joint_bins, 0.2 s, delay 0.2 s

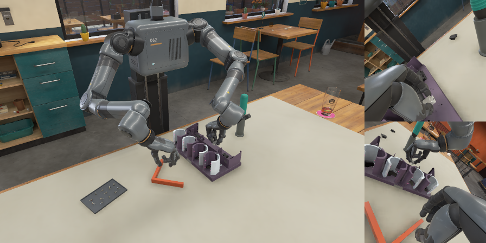R joints 15 40 -8 101 72 -83 -49, 540 -261 113, 0 0 -100, 34 94 0, 23, tips 17 27 123, 25 66 125, 6 66 125, -13 40 67. L joints 65 22 -71 69 100 -101 -123, 497 33 71, 1 0 -100, 100 -2 1, 11, tips 17 -35 123, 25 -63 125, 6 -62 124, -14 -43 56. Torso joints 680. Base. Camera 1192 -603 731, -72 47 -51, 55 84 -1

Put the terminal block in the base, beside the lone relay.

128 128 128 128 128 128 128 62 128 128 128 128 128 128 128 128 128 128 128 128 125 123 126 120 124 132 120 0 128 128 128 128 128 128 128 128 128 128 128 128 128 128 128 128
